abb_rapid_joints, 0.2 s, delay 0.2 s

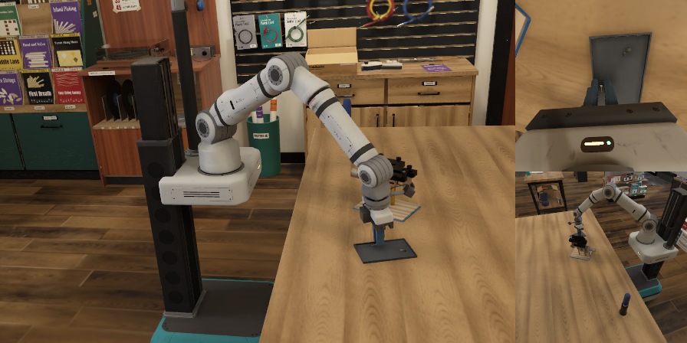R joints 36 53 80 13 50 117, 589 -337 24, 6 17 -98, 31 -94 -14, 11. Torso joints 455. Base. Camera 529 -1617 758, -19 91 -38, 98 18 -7
MoveAbsJ [35.9,53.4,80.4,12.7,49.9,117.4], vmax, fine, tool0;
g_MoveTo 11.0;
Set_torso [455.0];
Set_base [0.0,0.0,0.0];

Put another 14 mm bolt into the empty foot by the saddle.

MoveAbsJ [35.9,53.7,80.4,12.8,49.6,117.3], vmax, fine, tool0;
